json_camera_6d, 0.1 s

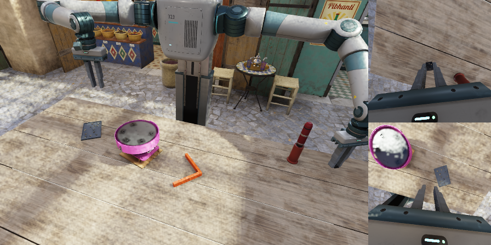R -395 -175 938, -2 81 59, -99 -11 12, 27. L 637 174 864, -2 81 59, -99 8 -15, 22. Base. Camera 698, 2 -81 -59
{"right": {"position": [-0.395, -0.175, 0.938], "rotation": [-0.163, 0.580, -0.798, -0.986, -0.112, 0.120], "gripper": 0.027}, "left": {"position": [0.637, 0.174, 0.864], "rotation": [0.169, 0.585, -0.793, -0.985, 0.082, -0.150], "gripper": 0.022}, "base": [0.000, 0.000, 0.000]}

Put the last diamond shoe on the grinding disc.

{"right": {"position": [-0.395, -0.175, 0.938], "rotation": [-0.163, 0.580, -0.798, -0.986, -0.111, 0.120], "gripper": 0.027}, "left": {"position": [0.578, 0.148, 0.844], "rotation": [0.225, 0.580, -0.783, -0.974, 0.111, -0.198], "gripper": 0.016}, "base": [0.000, 0.000, 0.000]}
